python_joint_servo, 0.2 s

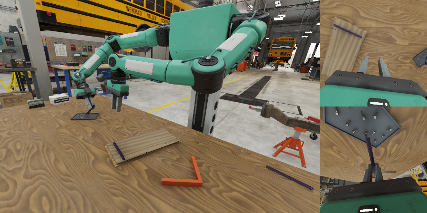R joints 72 72 -110 80 -39 55 63, 503 -461 845, 2 65 -76, -100 -6 -8, 9. L joints 63 -3 -82 82 -123 89 80, 519 -176 918, 10 -8 -99, -4 -100 8, 30. Torso joints 727. Base. Camera 883 384 1155, -74 -59 -33, -64 77 4
right.servo_j([1.251, 1.248, -1.926, 1.403, -0.680, 0.962, 1.095])
right.gripper.move(0.009)
left.servo_j([1.096, -0.056, -1.435, 1.428, -2.154, 1.551, 1.393])
left.gripper.move(0.030)
torso.move(0.727)
base.move(0.000, 0.000, 0.000)

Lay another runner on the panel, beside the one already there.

right.servo_j([1.239, 1.205, -1.932, 1.417, -0.531, 0.953, 1.299])
right.gripper.move(0.004)
left.servo_j([1.092, -0.056, -1.440, 1.421, -2.159, 1.542, 1.386])
torso.move(0.726)
